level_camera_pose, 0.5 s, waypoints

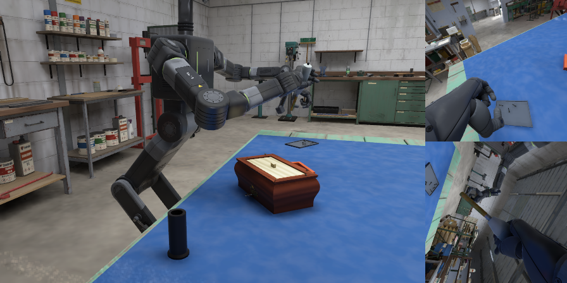R 397 76 1256, 95 11 29, -25 -29 92, 0, tips 19 68 115, 21 79 126, 5 42 121, -12 59 120, -28 70 109. L 442 226 1610, -18 93 -31, -87 -1 50, 8, tips 17 -31 106, 18 -64 108, 6 -43 74, -10 -41 66, -22 -39 59. Base. Camera 401, 0 24 97, 100 1 0
R599519564595511529475471592000t500500500i500500500m500500500r500500500l500500500 L611556652482593469413499550008t500500500i500500500m500500500r500500500l500500500 B500500500

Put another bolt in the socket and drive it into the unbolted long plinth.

R595520554595512529475471592000t501520486i500495500m501492496l500499500 L617578646472596490460498592008t500501500
